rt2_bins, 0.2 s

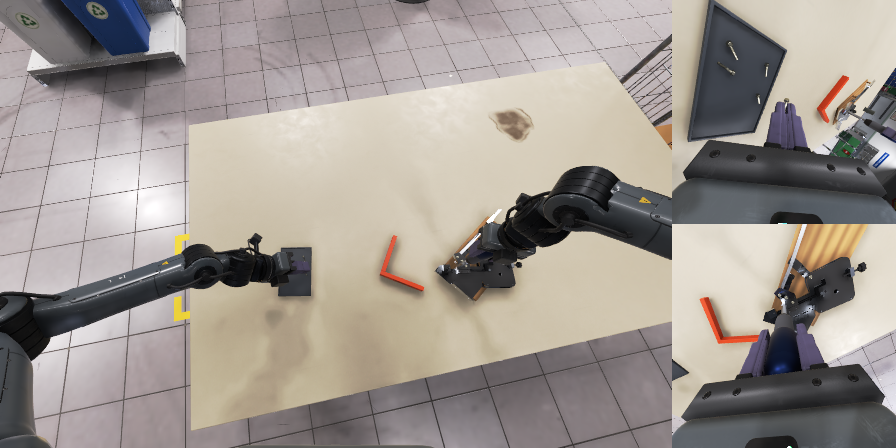R 395 -359 185, 1 -1 -100, -25 -97 1, 35. L 385 91 63, 17 -64 -75, 24 -71 66, 2. Base. Head 0 69. Camera 216 0 841, 36 0 -93, 0 -100 0

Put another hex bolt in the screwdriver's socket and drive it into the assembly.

0 129 128 127 128 128 128 255 130 123 129 119 88 95 243 128 128 128 128 128
